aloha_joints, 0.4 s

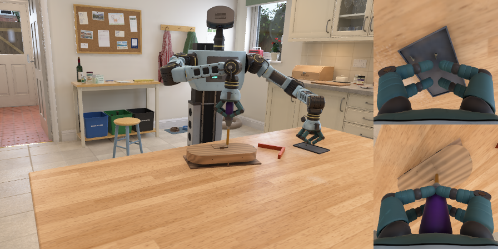R joints 78 32 -72 83 77 -101 -7, 538 -158 944, 0 -3 -100, 58 82 -2, 0, tips 19 -8 105, 19 8 105, -19 13 108, -19 -13 108. L joints 42 47 -48 82 60 -89 -75, 505 324 776, -2 0 -100, 14 99 0, 7, tips 19 12 109, 19 -12 109, -19 -12 109, -19 12 109. Torso joints 671. Base. Camera 1640 -727 1228, -92 31 -25, 32 95 2
[0.737, 0.824, -0.846, 1.429, 1.050, -1.556, -1.301, 0.07, 0.019, 0.012, 0.109, 0.019, -0.012, 0.109, -0.019, -0.012, 0.109, -0.019, 0.012, 0.109, 1.368, 0.558, -1.259, 1.446, 1.349, -1.766, -0.118, 0.00, 0.019, -0.008, 0.105, 0.019, 0.008, 0.105, -0.019, 0.013, 0.108, -0.019, -0.013, 0.108, 0.671, 0.000, 0.000, 0.000]

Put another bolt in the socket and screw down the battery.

[0.735, 0.825, -0.846, 1.431, 1.050, -1.555, -1.301, 0.07, 0.019, 0.012, 0.109, 0.019, -0.012, 0.109, -0.019, -0.012, 0.109, -0.019, 0.013, 0.108, 1.364, 0.561, -1.259, 1.453, 1.347, -1.762, -0.116, 0.00, 0.019, -0.002, 0.101, 0.019, -0.001, 0.097, -0.019, -0.002, 0.095, -0.019, 0.003, 0.095, 0.672, 0.000, 0.000, 0.000]
